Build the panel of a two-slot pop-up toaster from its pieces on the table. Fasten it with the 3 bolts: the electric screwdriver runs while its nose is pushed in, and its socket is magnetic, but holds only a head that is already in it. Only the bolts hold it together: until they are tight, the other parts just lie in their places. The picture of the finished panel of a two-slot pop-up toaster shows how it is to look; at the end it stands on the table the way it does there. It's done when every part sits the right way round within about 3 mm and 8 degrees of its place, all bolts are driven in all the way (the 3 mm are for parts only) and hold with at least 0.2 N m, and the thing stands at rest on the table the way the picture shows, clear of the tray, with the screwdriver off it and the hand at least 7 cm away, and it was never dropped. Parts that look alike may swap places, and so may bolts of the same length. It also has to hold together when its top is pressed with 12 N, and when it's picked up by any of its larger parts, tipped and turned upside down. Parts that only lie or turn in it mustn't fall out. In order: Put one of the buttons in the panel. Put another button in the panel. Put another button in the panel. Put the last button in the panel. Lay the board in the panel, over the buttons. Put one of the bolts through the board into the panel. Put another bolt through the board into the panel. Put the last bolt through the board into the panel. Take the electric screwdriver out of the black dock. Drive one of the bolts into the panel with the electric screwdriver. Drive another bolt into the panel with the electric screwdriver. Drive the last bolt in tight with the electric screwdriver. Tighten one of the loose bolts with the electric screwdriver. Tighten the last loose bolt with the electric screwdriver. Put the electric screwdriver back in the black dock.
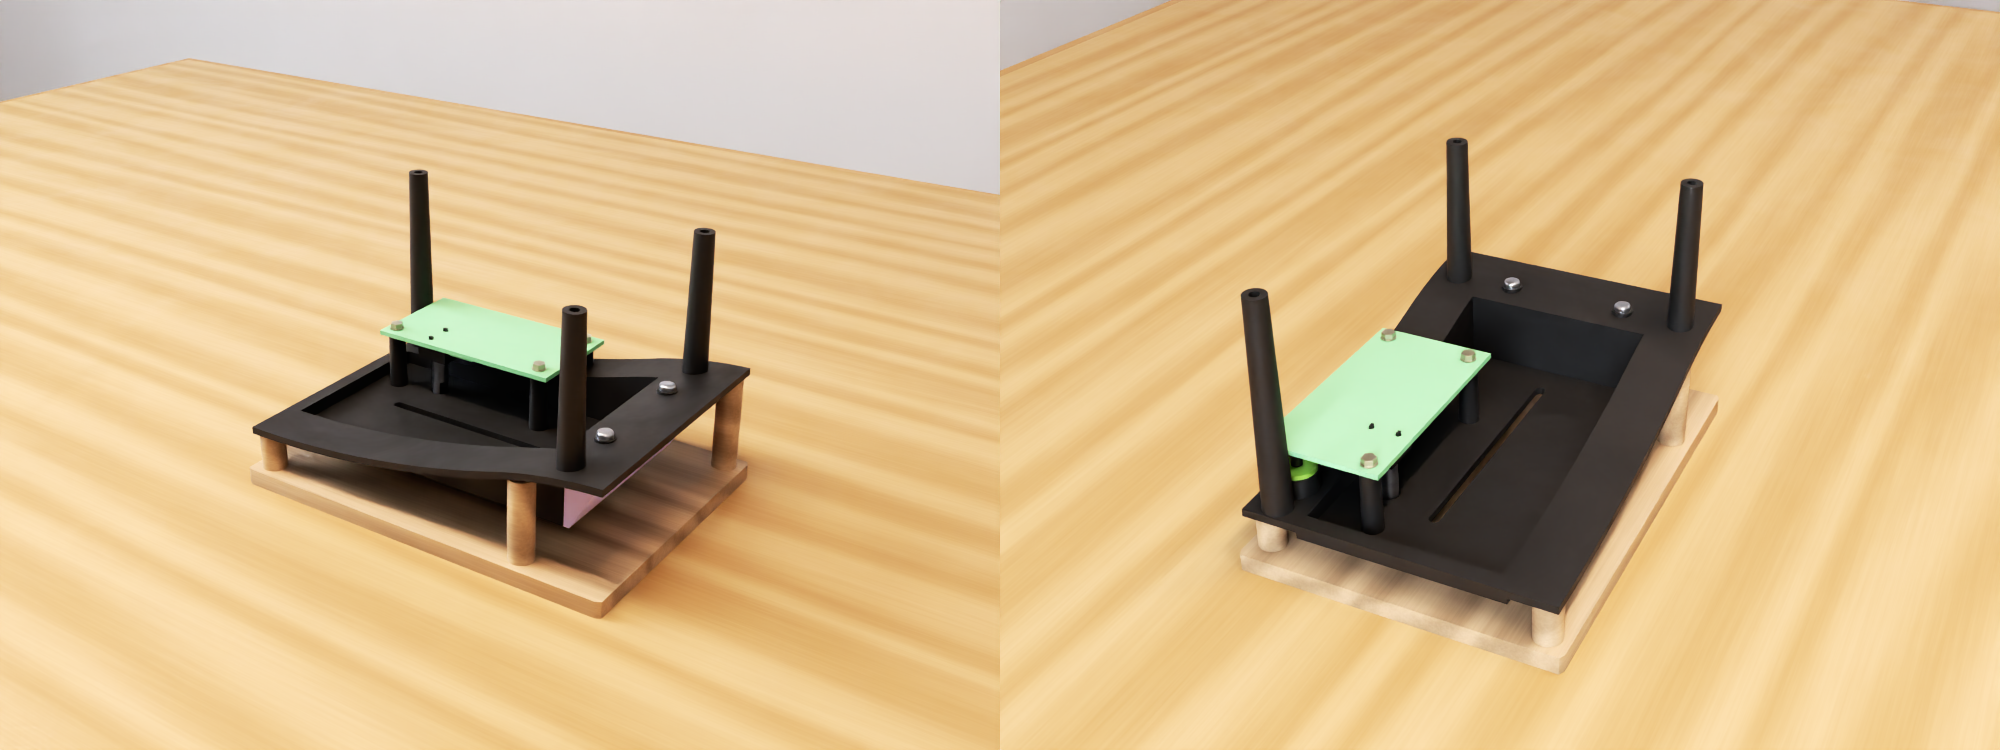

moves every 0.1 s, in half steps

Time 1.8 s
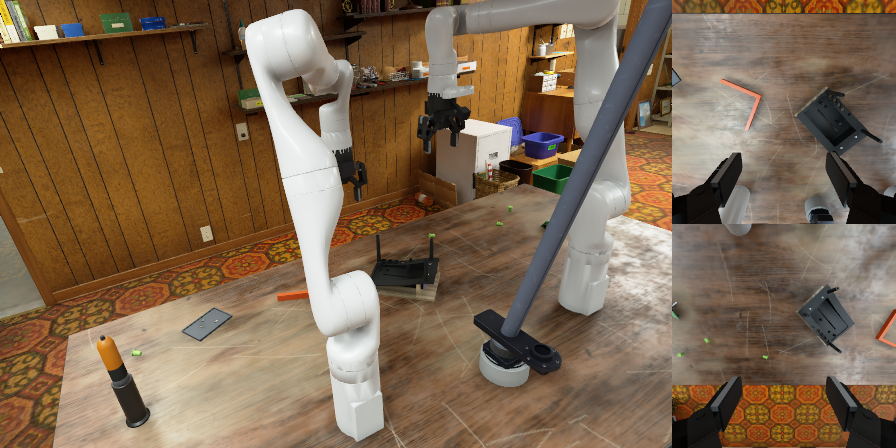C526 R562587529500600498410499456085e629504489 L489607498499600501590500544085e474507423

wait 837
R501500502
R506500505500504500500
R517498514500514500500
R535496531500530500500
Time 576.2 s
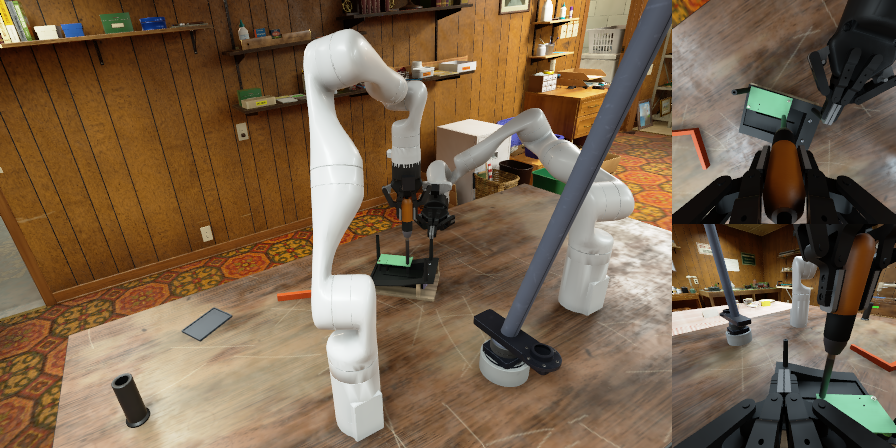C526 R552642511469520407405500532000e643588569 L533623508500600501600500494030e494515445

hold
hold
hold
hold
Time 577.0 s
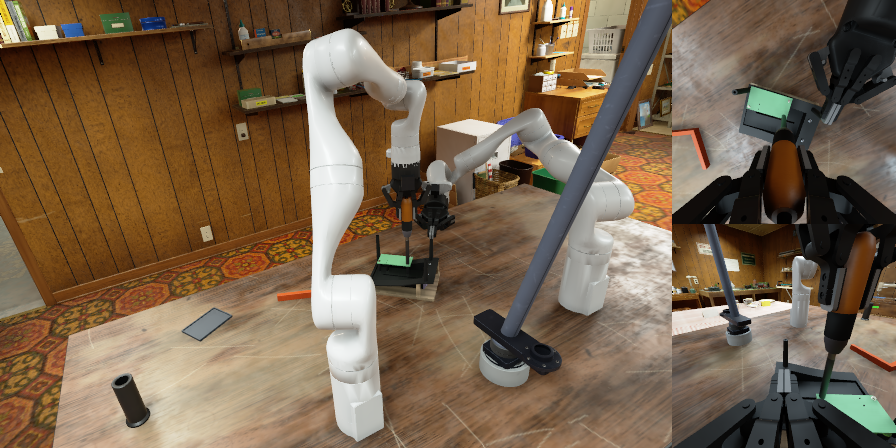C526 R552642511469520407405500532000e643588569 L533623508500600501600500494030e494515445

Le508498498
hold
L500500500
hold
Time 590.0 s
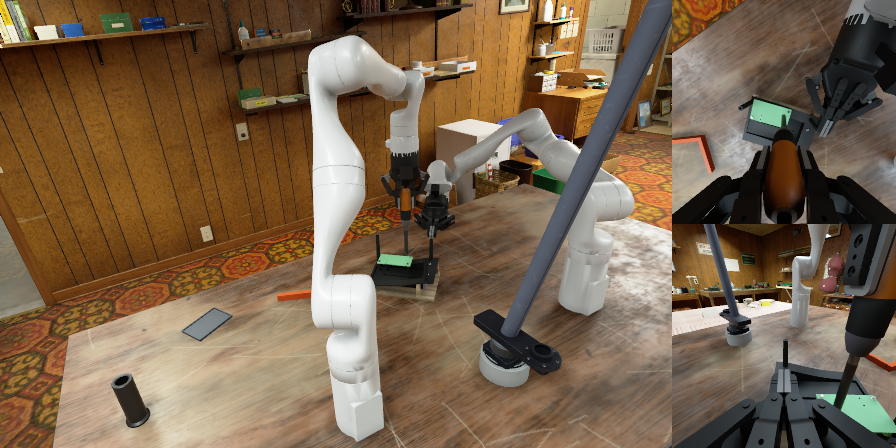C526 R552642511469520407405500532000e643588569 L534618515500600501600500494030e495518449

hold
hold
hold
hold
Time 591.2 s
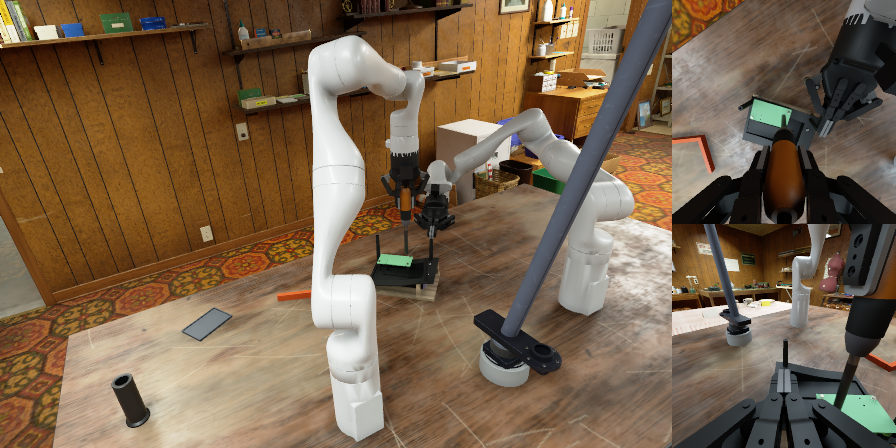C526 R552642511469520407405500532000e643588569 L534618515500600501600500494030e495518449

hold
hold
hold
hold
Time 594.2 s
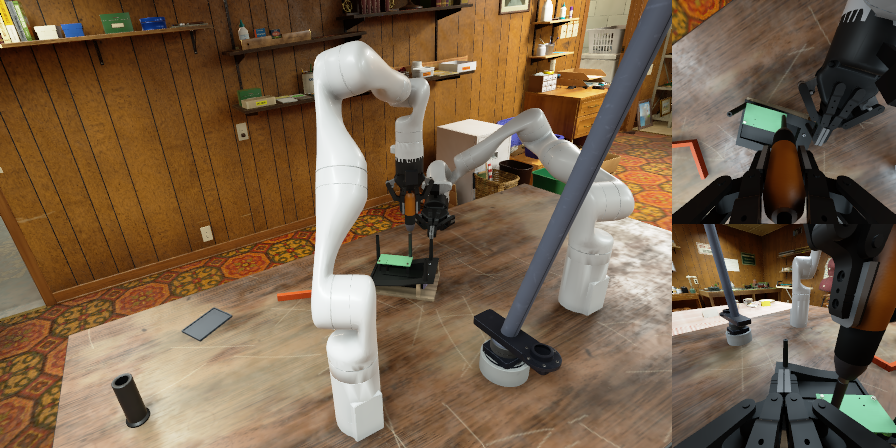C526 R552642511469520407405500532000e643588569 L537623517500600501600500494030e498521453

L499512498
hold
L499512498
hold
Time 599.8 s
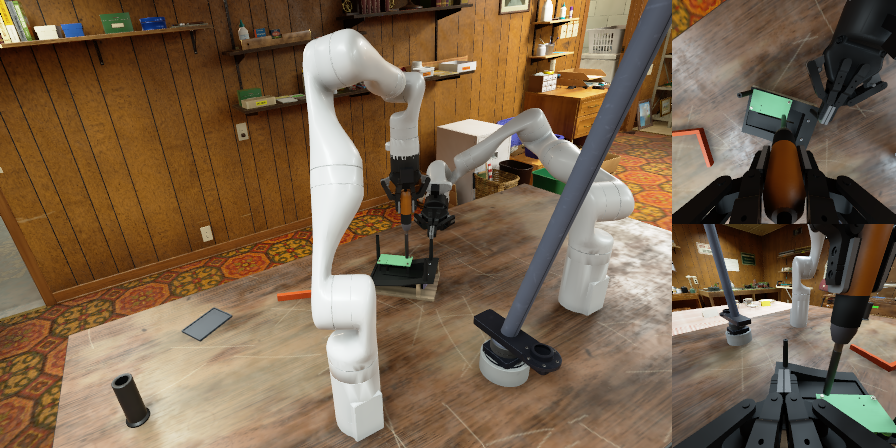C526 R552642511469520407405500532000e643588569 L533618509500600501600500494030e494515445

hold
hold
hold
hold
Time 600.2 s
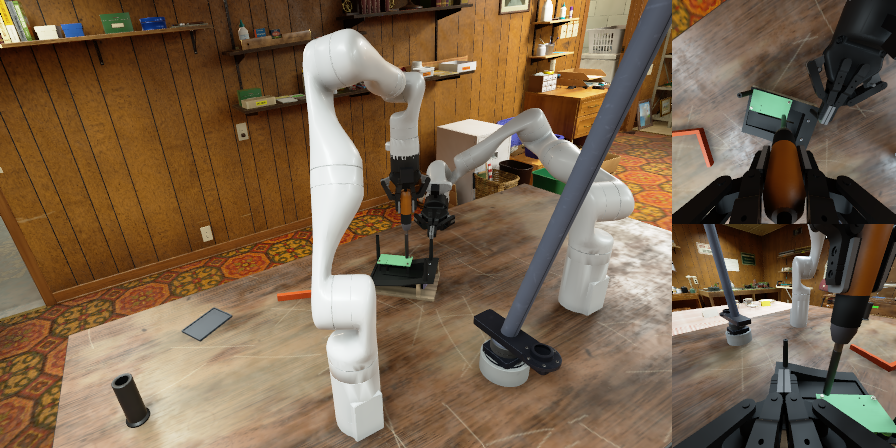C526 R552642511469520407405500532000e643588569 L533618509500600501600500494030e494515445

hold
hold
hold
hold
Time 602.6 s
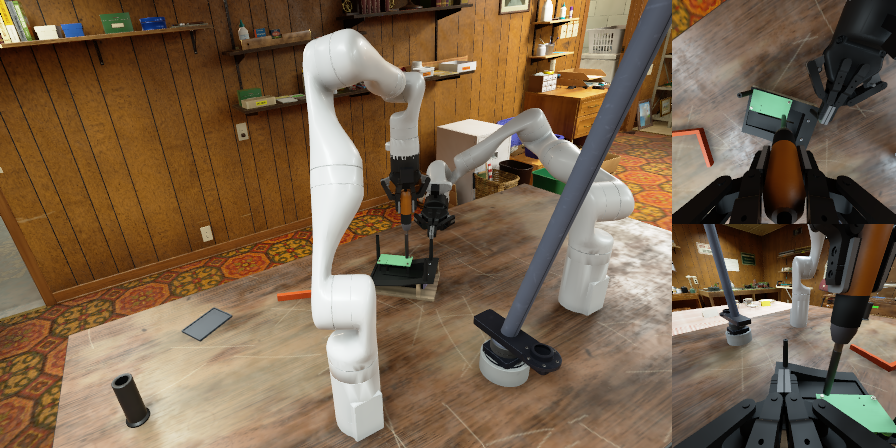C526 R552642511469520407405500532000e643588569 L533618509500600501600500494030e494515445

hold
hold
hold
hold
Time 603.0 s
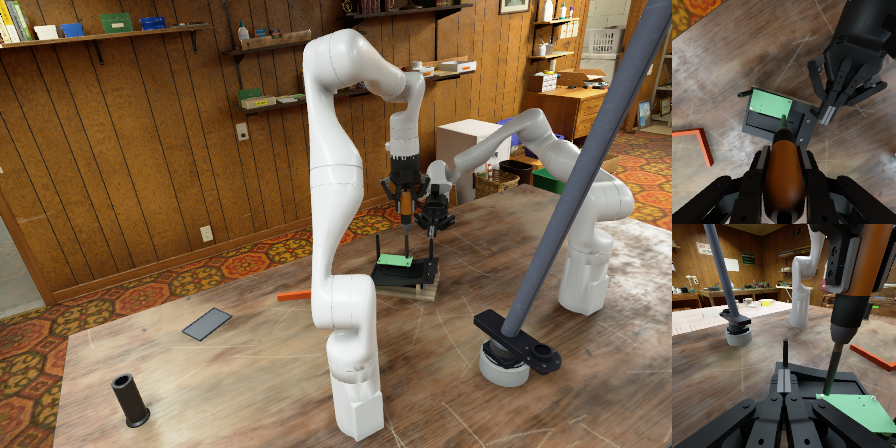C526 R552642511469520407405500532000e643588569 L533618509500600501600500494030e494515445

hold
hold
hold
hold
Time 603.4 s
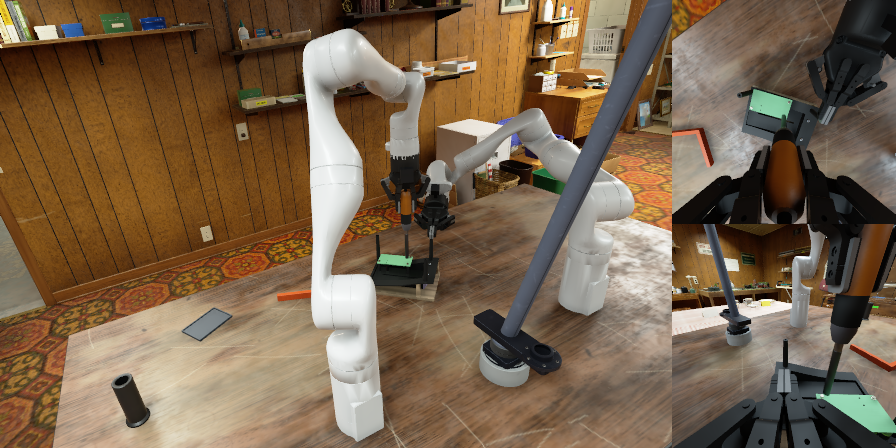C526 R552642511469520407405500532000e643588569 L533618509500600501600500494030e494515445

hold
hold
hold
hold
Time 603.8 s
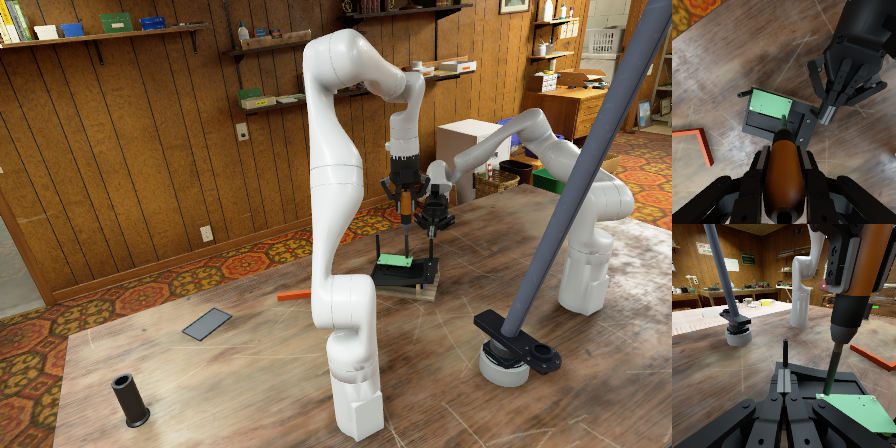C526 R552642511469520407405500532000e643588569 L533618509500600501600500494030e494515445

hold
hold
hold
hold
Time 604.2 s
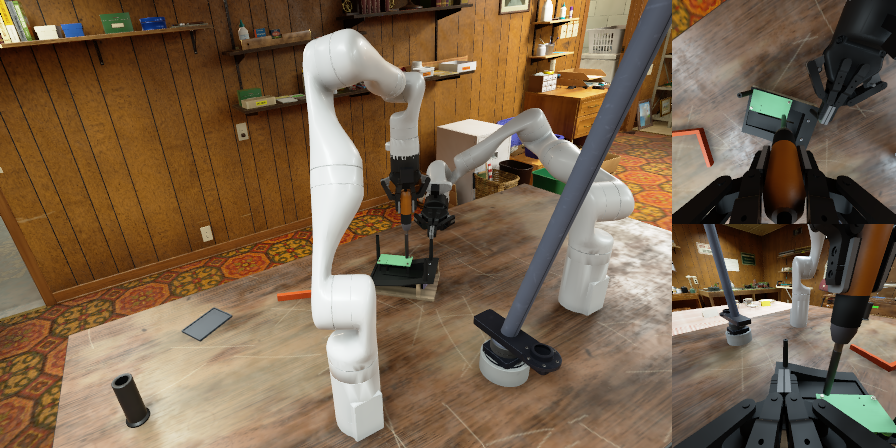C526 R552642511469520407405500532000e643588569 L533618509500600501600500494030e494515445

hold
hold
hold
hold
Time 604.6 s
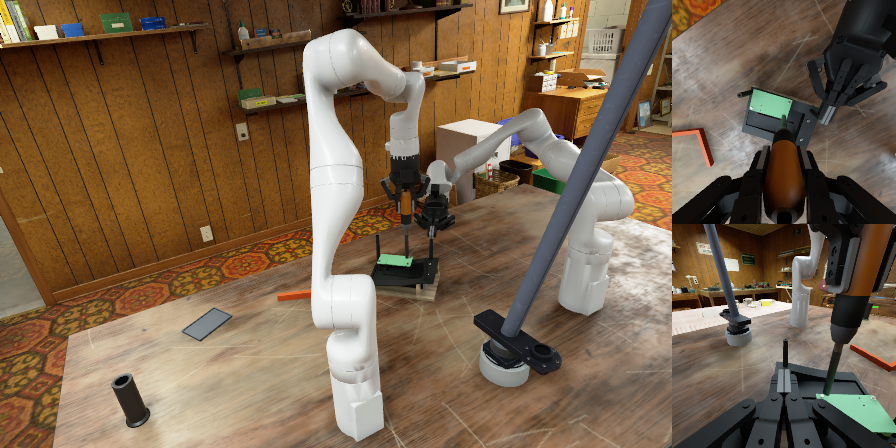C526 R552642511469520407405500532000e643588569 L533618509500600501600500494030e494515445

hold
hold
hold
hold
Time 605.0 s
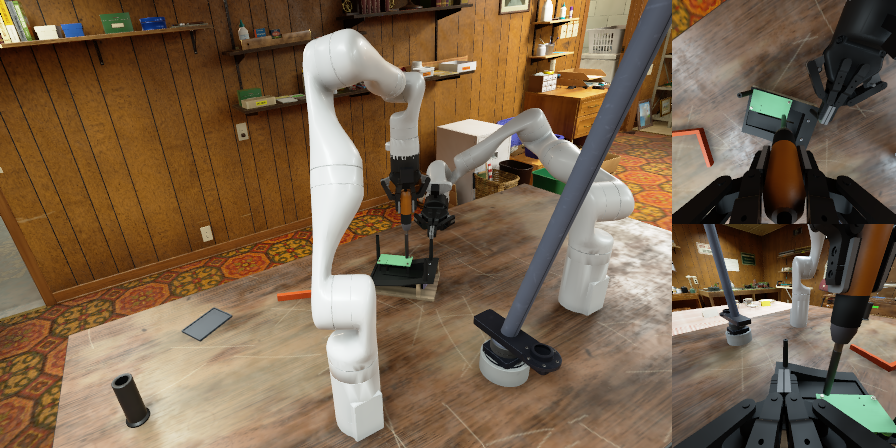C526 R552642511469520407405500532000e643588569 L533618509500600501600500494030e494515445

hold
hold
hold
hold
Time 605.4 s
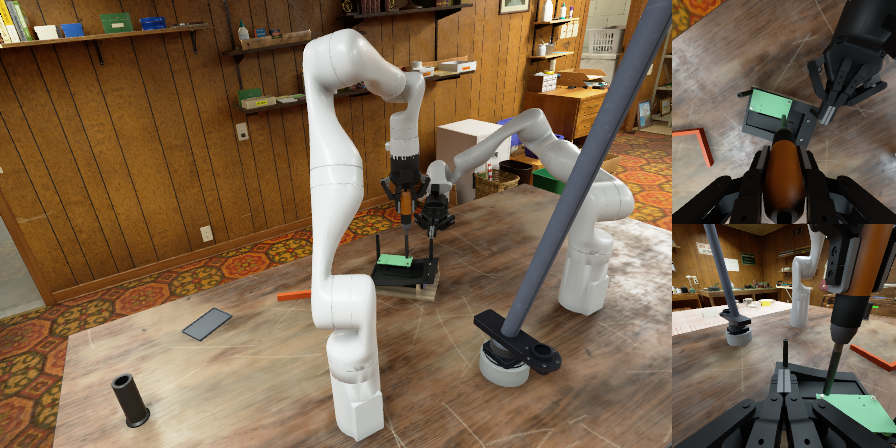C526 R552642511469520407405500532000e643588569 L533618509500600501600500494030e494515445

hold
hold
hold
hold
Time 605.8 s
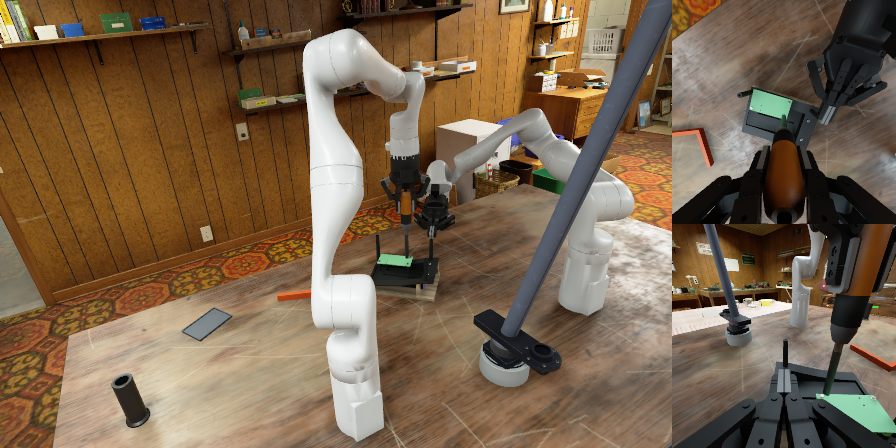C526 R552642511469520407405500532000e643588569 L533618509500600501600500494030e494515445

hold
hold
hold
hold
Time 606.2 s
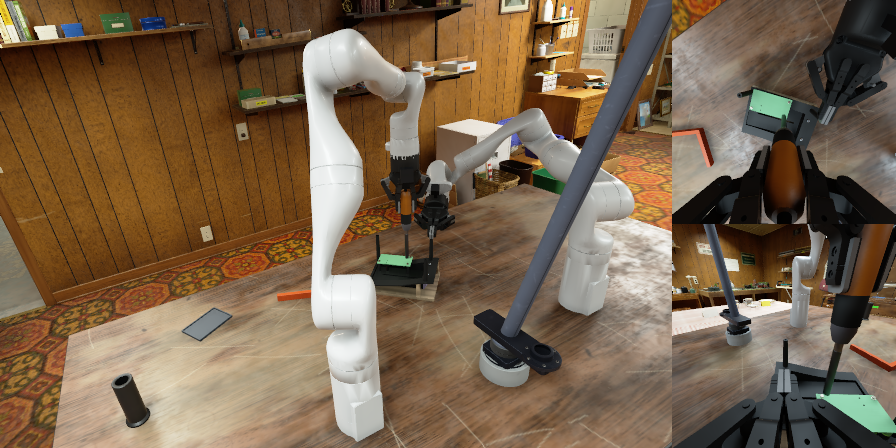C526 R552642511469520407405500532000e643588569 L533618509500600501600500494030e494515445

hold
hold
hold
hold
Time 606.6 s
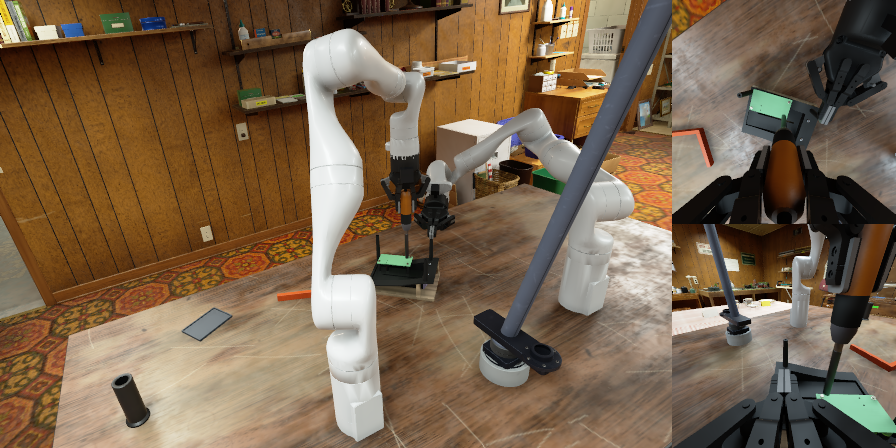C526 R552642511469520407405500532000e643588569 L533618509500600501600500494030e494515445

hold
hold
hold
hold
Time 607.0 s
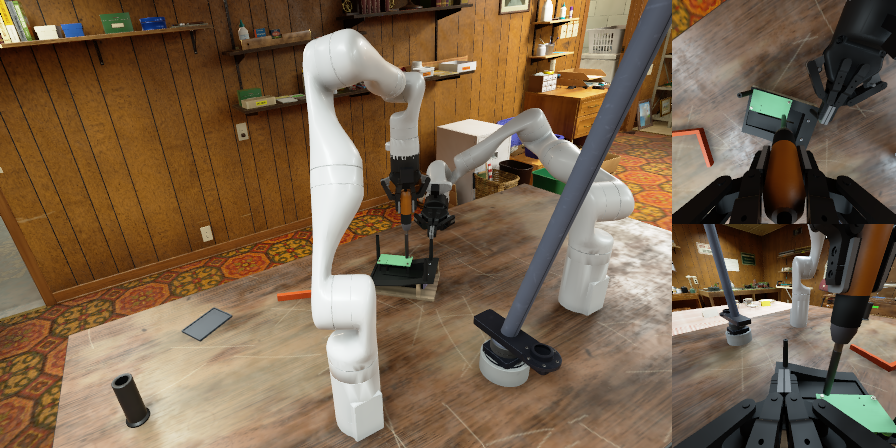C526 R552642511469520407405500532000e643588569 L533618509500600501600500494030e494515445

hold
hold
hold
hold
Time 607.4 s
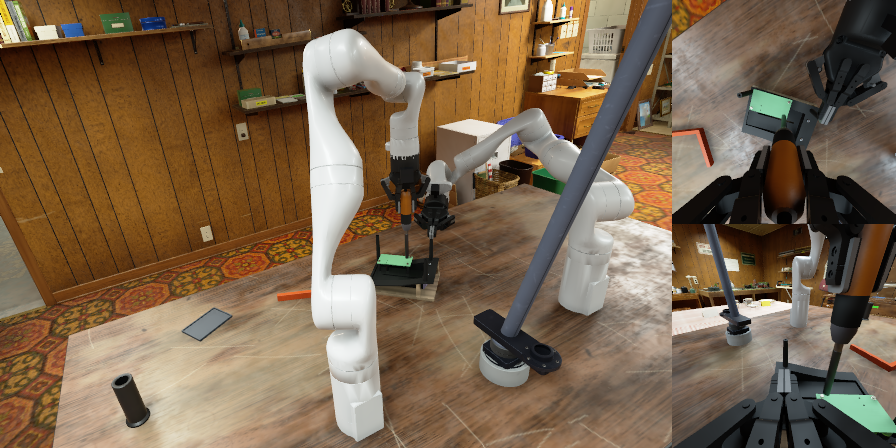C526 R552642511469520407405500532000e643588569 L533618509500600501600500494030e494515445

hold
hold
L501500498
L501504496
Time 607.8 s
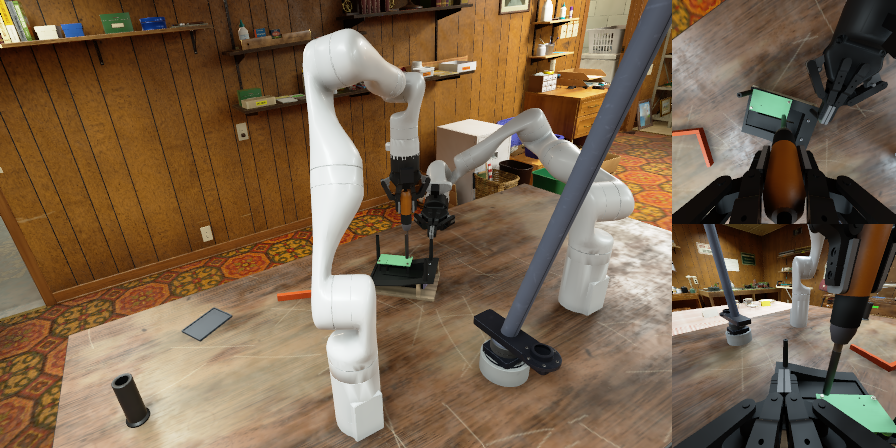C526 R552642511469520407405500532000e643588569 L533619509500600501600500494030e494515445

L500510494
L500512492
L500512494
L501508498
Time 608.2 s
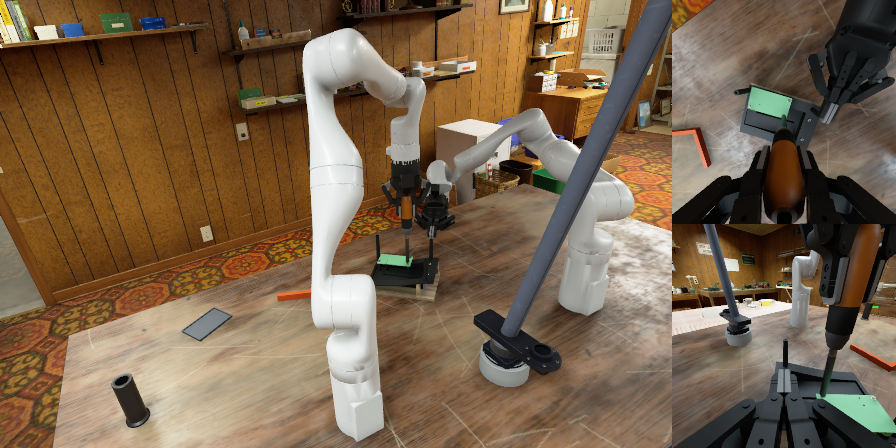C526 R552642511469520407405500532000e643588569 L533621508500600501600500494030e494515445

L500508500
L500510500
L500510500
L500512500
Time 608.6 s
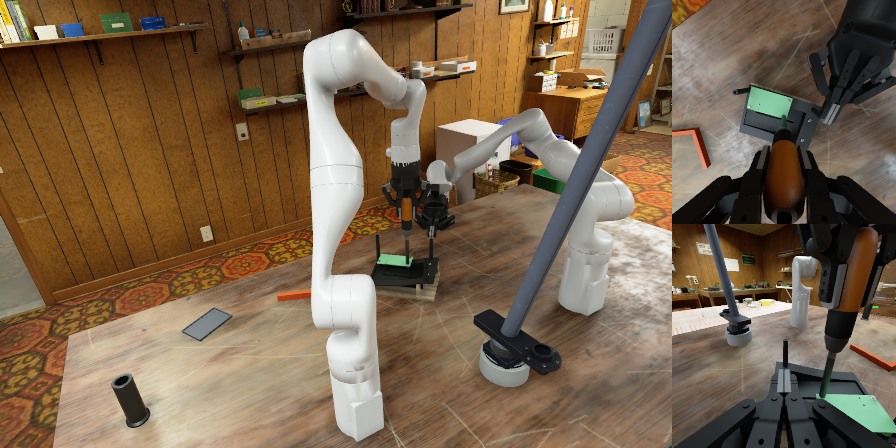C526 R552642511469520407405500532000e643588569 L533622508500600501600500494030e494515445

L500516500
L500518500
hold
hold
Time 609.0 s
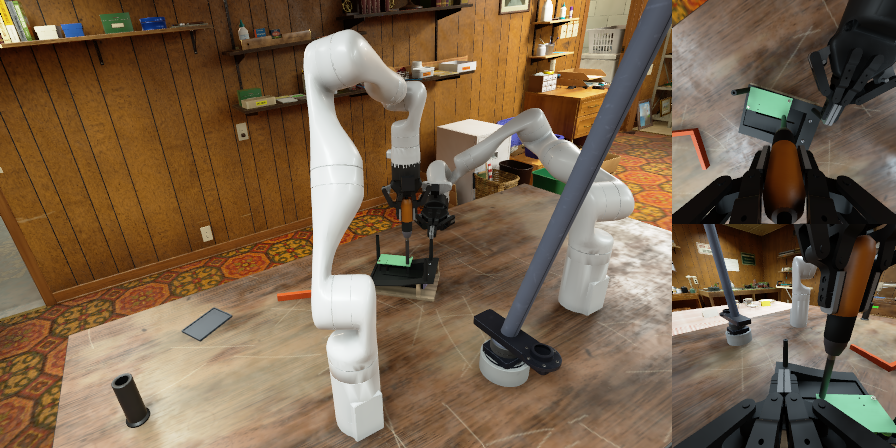C526 R552642511469520407405500532000e643588569 L533623508500600501600500494030e494516446

L500512500
hold
hold
hold
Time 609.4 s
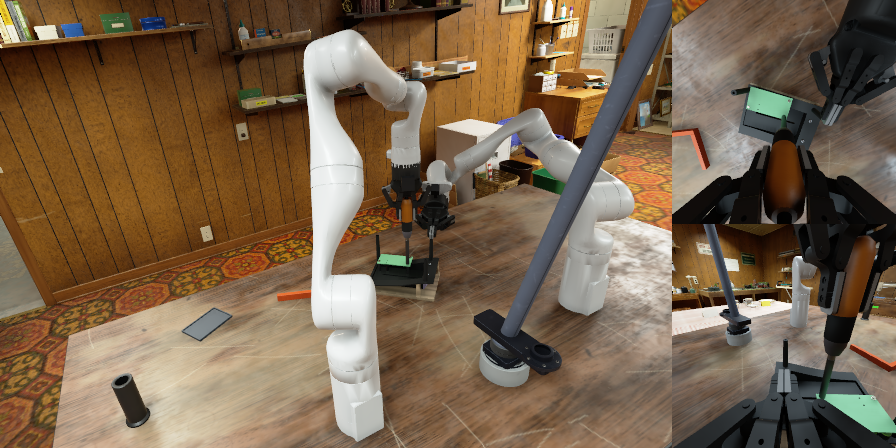C526 R552642511469520407405500532000e643588569 L533623508500600500600500494030e494516446

hold
hold
L500512500
hold
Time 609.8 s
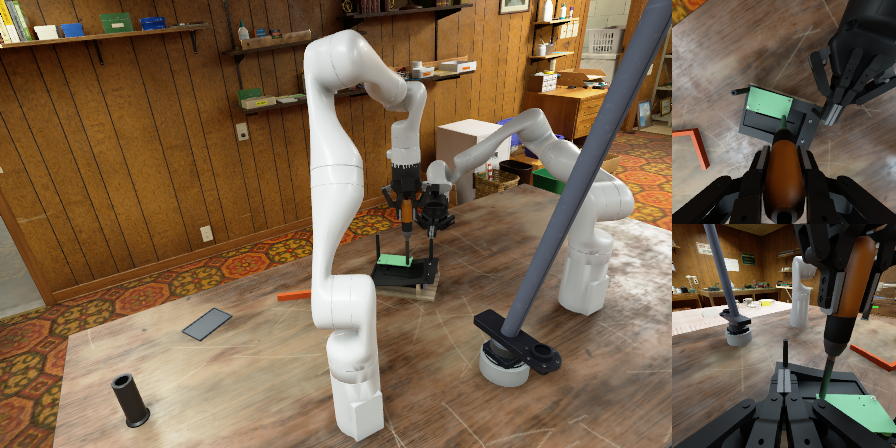C526 R552642511469520407405500532000e643588569 L533624508500600500600500494030e494516446

hold
hold
L500512500
hold
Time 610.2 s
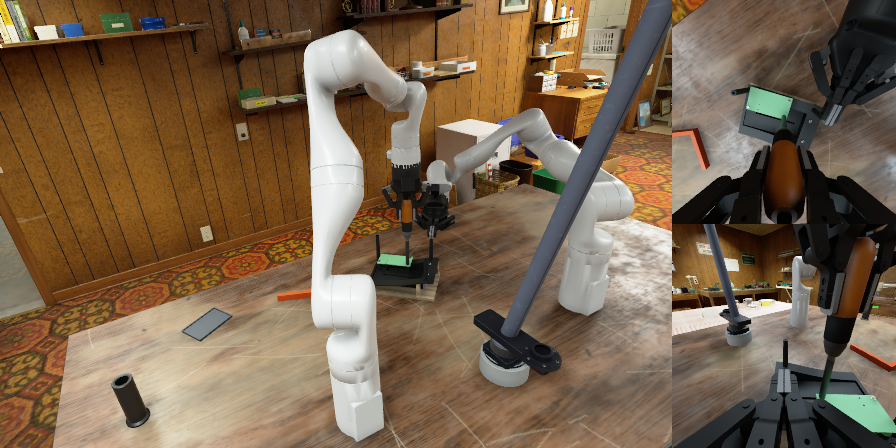C526 R552642511469520407405500532000e643588569 L533624508500600500600500494030e494516446

hold
hold
L500512500
hold
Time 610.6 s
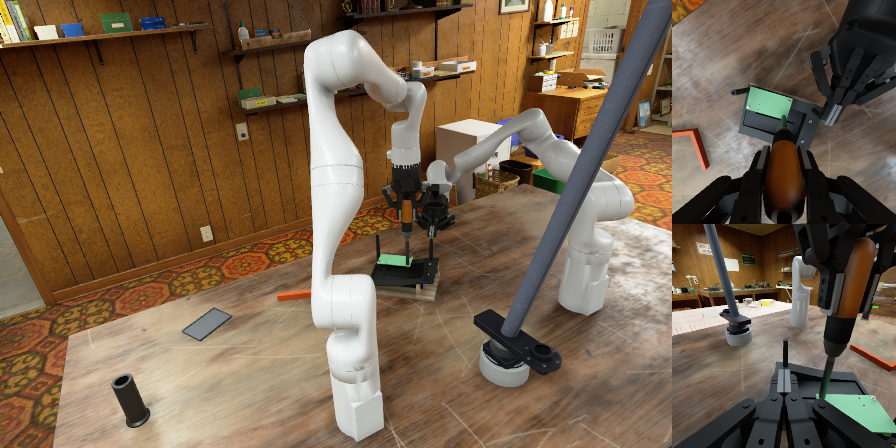C526 R552642511469520407405500532000e643588569 L533624508500600500600500494030e494516446

hold
hold
hold
hold
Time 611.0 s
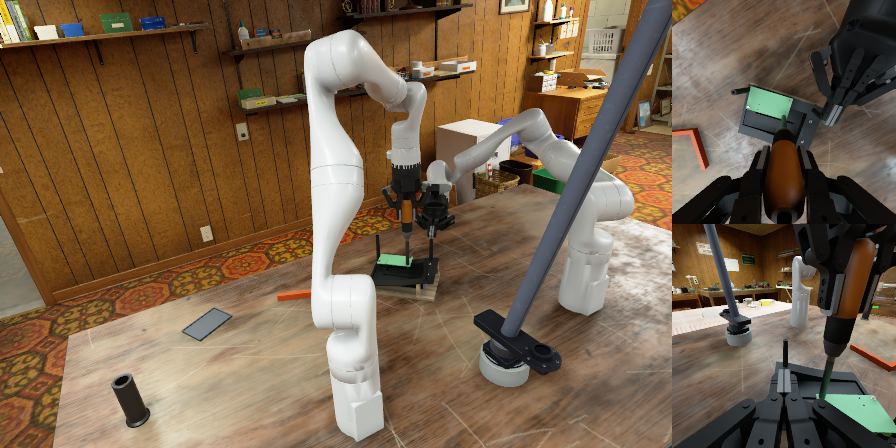C526 R552642511469520407405500532000e643588569 L533624508500600501600500494030e494516446

hold
hold
hold
hold
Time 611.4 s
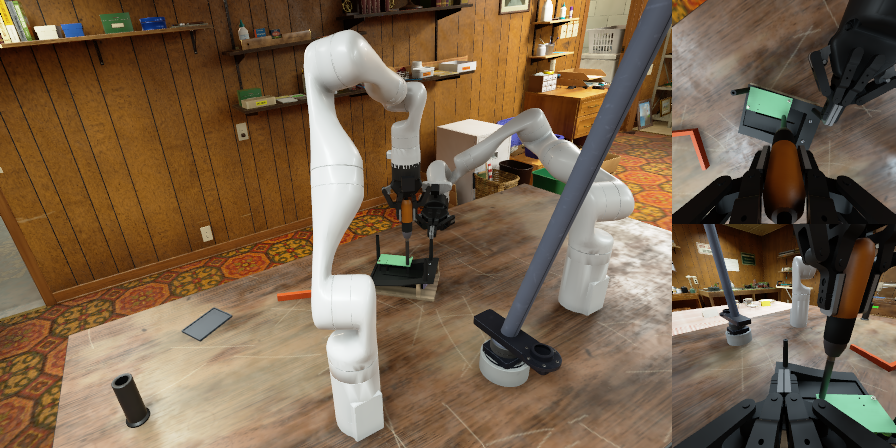C526 R552642511469520407405500532000e643588569 L533624508500600500600500494030e494516446

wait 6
L500510500
L499504498
L499496498
L499486498
L496480501
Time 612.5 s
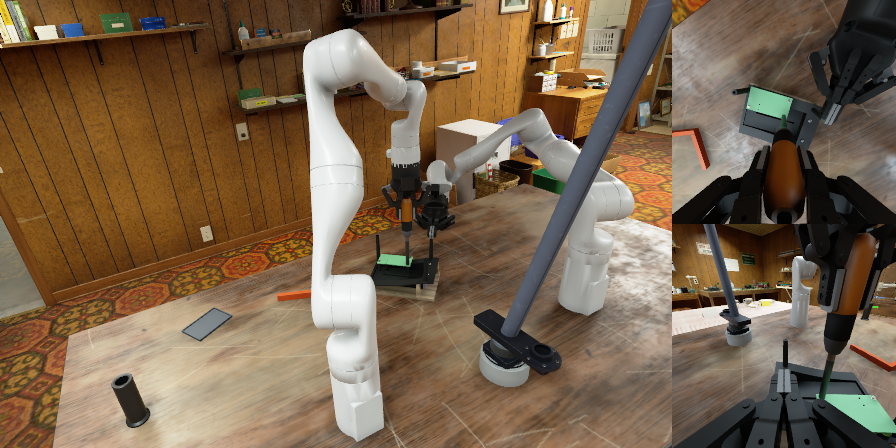C526 R552642511469520407405500532000e643588569 L533623508500600501600500494030e494515445

L487472506
L475478514
L455490518e489500499
L445496525
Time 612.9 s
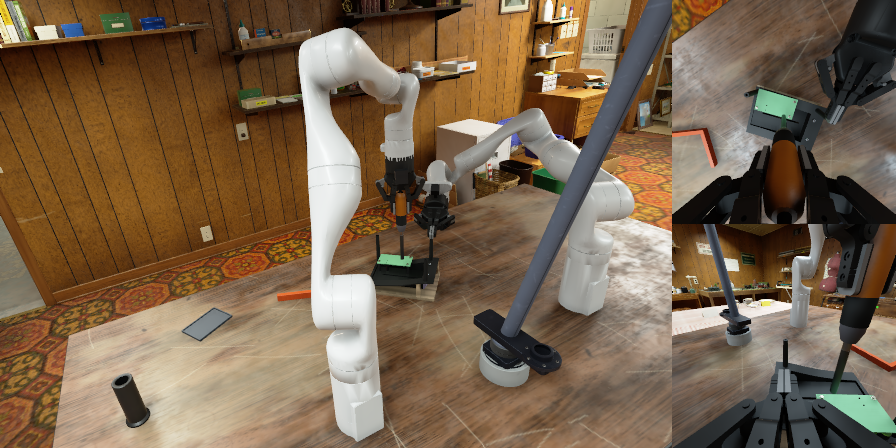C526 R552642511469520407405500532000e643588569 L528619510500600501600500494030e492515444

L439496527
L445496525
L454498520
L469498516
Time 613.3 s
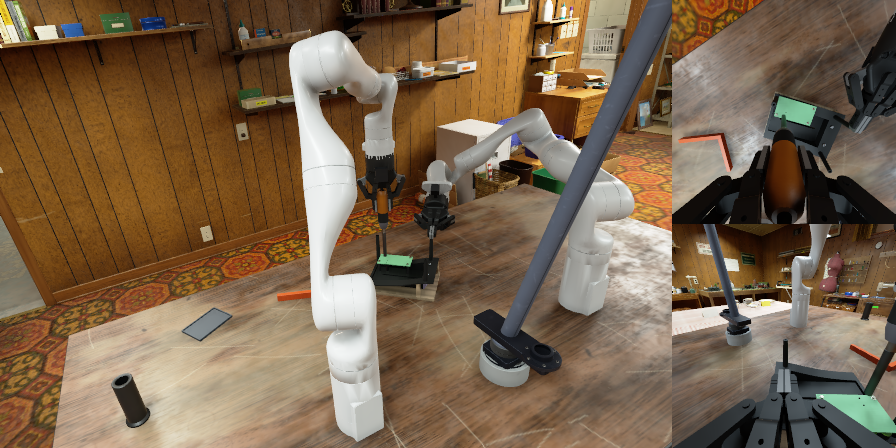C526 R552642511469520407405500532000e643588569 L516618515501600501600499494030e487516446

L485498507
hold
L500498500
hold
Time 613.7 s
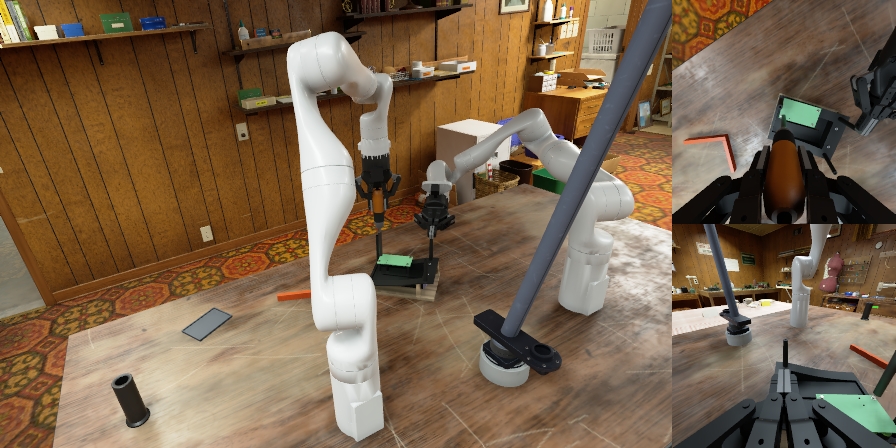C526 R552642511469520407405500532000e643588569 L514618516500600501600500494030e486516446

hold
hold
hold
hold
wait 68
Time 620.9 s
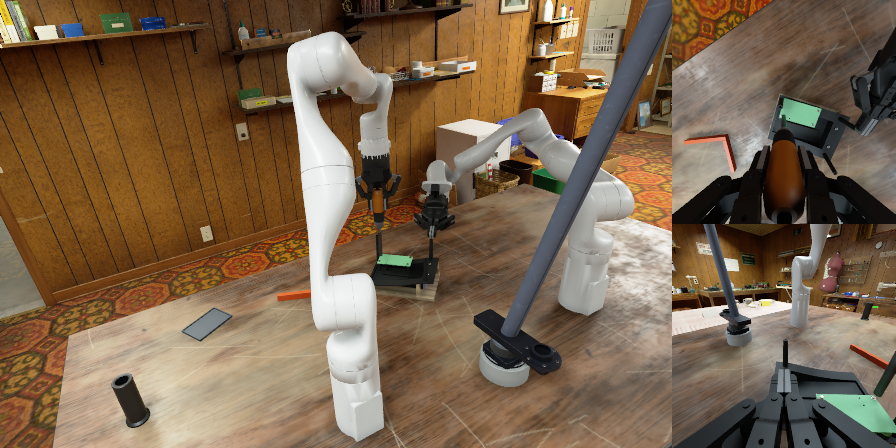C526 R552642511469520407405500532000e643588569 L514618516500600501600500494030e486516446

hold
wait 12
L500500500
L498504499
L494508495
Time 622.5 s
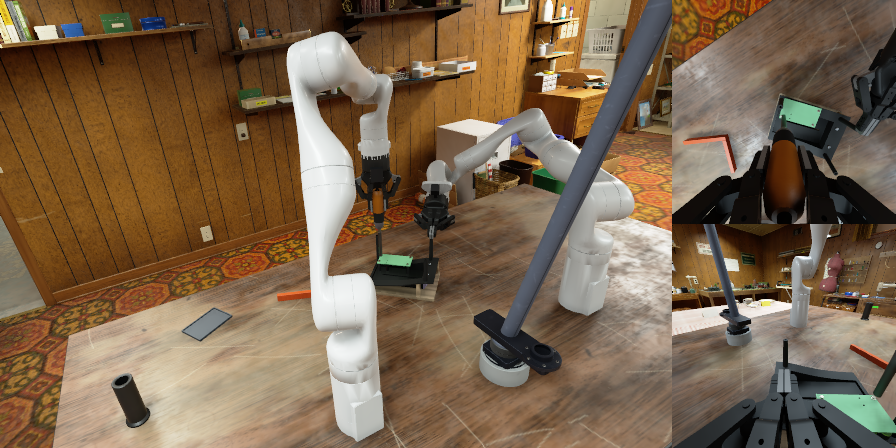C526 R552642511469520407405500532000e643588569 L514619516500600501600500494030e486516446

L492512494
L493512496
L495510497
L498508499
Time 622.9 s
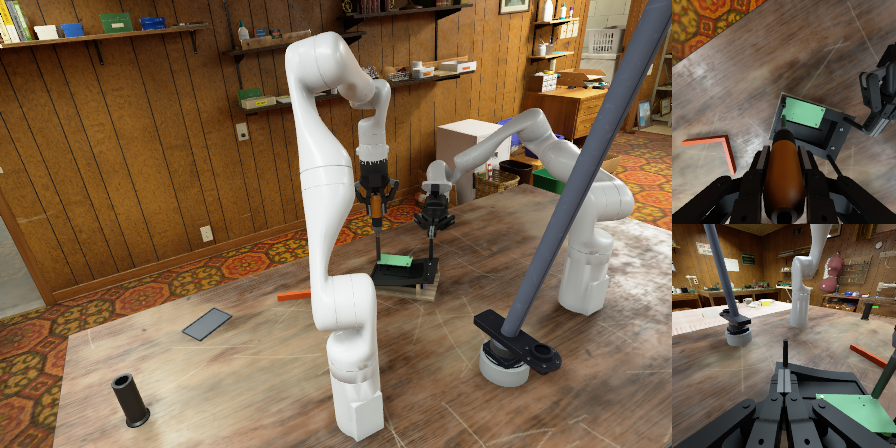C526 R552642511469520407405500532000e643588569 L513622515500600501600500494030e486516446

L500508500
L500508500
L500510500
L500514500
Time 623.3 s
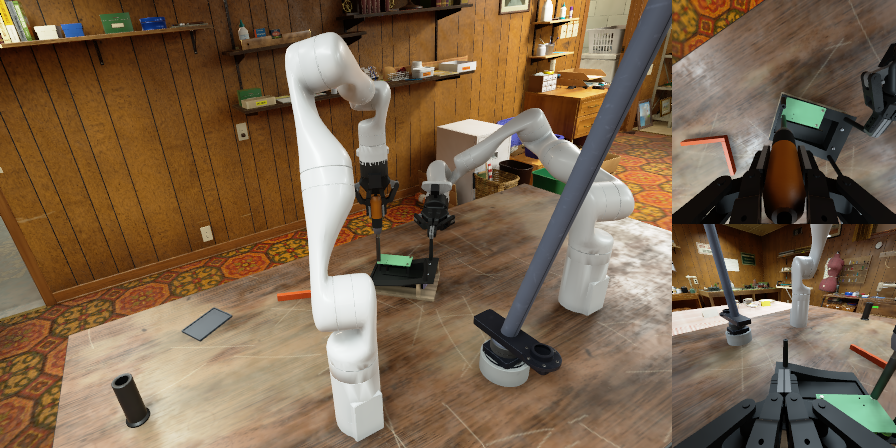C526 R552642511469520407405500532000e643588569 L513622515500600501600500494030e486516446

L500516500
L500518500
hold
hold
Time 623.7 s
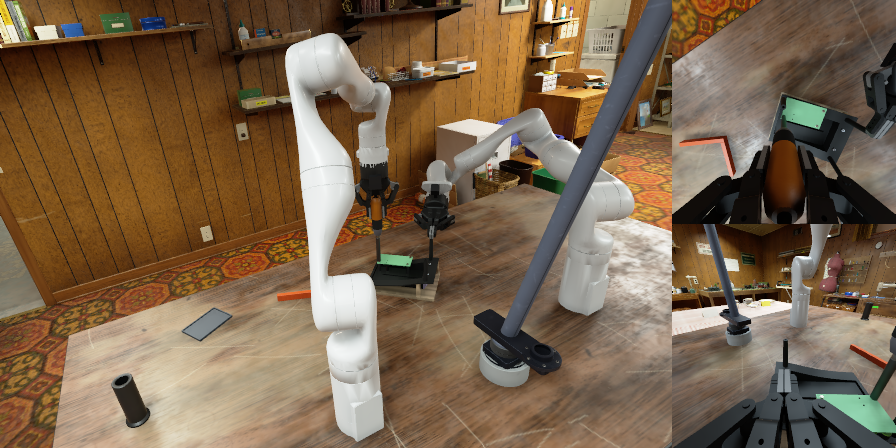C526 R552642511469520407405500532000e643588569 L513623515500600500600500494030e486516447

L499512498
L500512500
hold
hold
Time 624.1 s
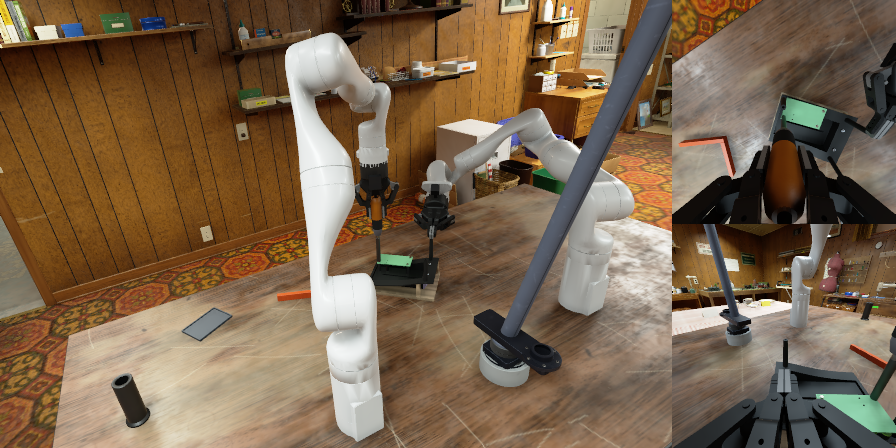C526 R552642511469520407405500532000e643588569 L513623515500600500600500494030e486516447

hold
L499512498
hold
hold
